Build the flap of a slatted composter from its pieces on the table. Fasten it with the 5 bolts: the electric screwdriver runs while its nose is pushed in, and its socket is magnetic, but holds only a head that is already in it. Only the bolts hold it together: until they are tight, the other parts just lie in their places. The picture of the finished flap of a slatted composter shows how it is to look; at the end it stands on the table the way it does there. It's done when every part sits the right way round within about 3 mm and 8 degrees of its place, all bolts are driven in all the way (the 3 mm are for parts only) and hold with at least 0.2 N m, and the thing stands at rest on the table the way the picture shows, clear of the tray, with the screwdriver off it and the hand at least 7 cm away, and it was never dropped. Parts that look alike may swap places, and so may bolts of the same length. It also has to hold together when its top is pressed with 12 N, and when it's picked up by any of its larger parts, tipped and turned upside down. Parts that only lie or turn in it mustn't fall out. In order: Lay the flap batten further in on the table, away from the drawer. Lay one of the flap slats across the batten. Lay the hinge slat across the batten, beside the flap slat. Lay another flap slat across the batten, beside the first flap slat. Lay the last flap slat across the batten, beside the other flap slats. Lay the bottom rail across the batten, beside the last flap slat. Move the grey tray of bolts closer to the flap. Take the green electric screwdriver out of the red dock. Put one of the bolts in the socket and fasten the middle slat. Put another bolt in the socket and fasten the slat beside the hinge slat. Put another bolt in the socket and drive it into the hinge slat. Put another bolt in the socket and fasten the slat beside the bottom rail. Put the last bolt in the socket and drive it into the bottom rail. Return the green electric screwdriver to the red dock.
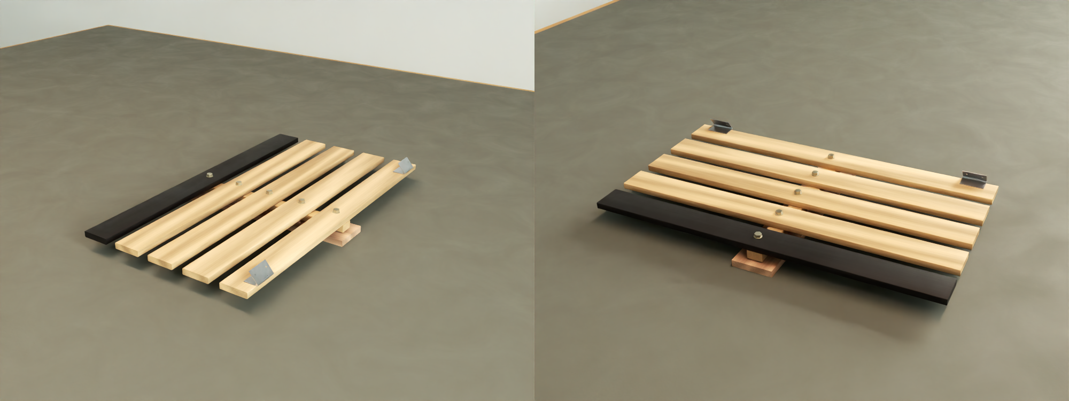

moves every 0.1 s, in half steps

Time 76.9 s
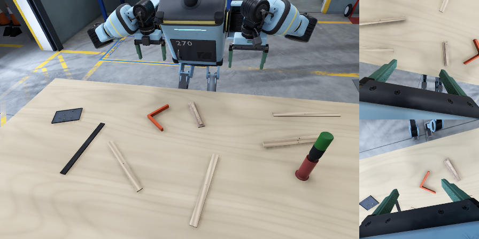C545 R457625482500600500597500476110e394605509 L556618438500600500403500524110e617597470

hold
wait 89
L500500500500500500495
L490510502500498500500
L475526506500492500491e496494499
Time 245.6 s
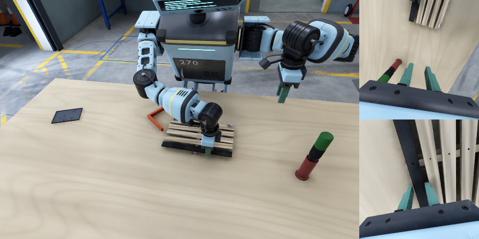C545 R515688388500600500526500596030e454627435 L577624394500600499521501598030e638600431

R500486498
R498470500
R494454501500500500506
R474444504
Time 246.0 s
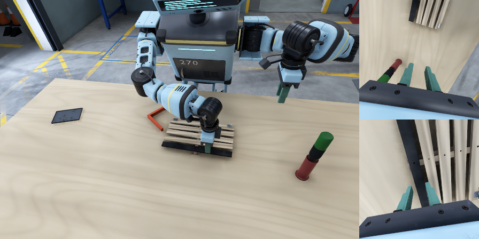C545 R514680388500600500526500596036e453624434 L577625394500600499521501598030e638600431

R449444509500498500504
R421464515500494500500
R404486520500494500505e401492515
R396498522500494500500
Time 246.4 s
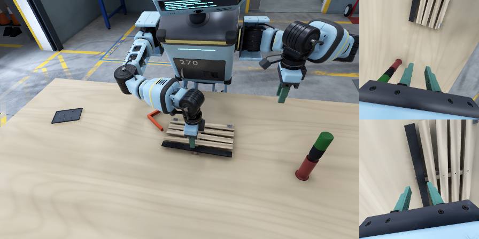C545 R496674391500600499523501597042e436621436 L577625394500600499521501598030e638600431

R396500520500494500504
R398500519502494500500
R398502521502494500504e415496539
R398502521502494502500
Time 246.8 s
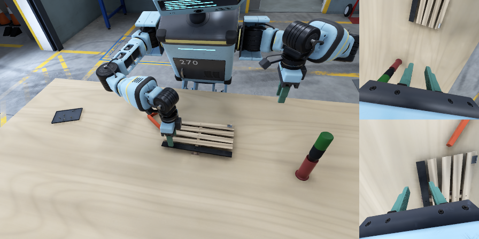C545 R474674396500600500519500598050e416621443 L577624394500600499521501598030e638600431

R398502519500496502505
R400500519500496500500
R398498519500494500504
R396498522502494500500
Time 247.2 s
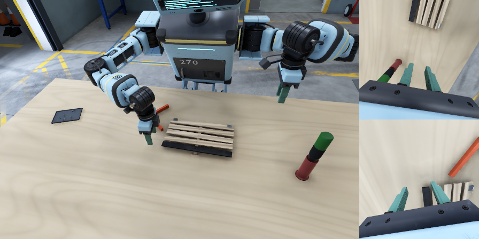C545 R452674400500600500515500599059e400621454 L577625394500600499521501598030e638600431

R397498524502494500504e437490559
R399496525500494500500
R399496527500494502505
R400498531500494502500
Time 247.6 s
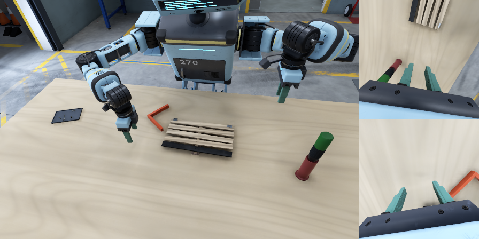C545 R430673406500600500510500599068e387619467 L577624394500600499521501598030e638600431

R402498533500494500504
R405498537500494500500e459488568
R407498540500496500505
R408496542500496500500
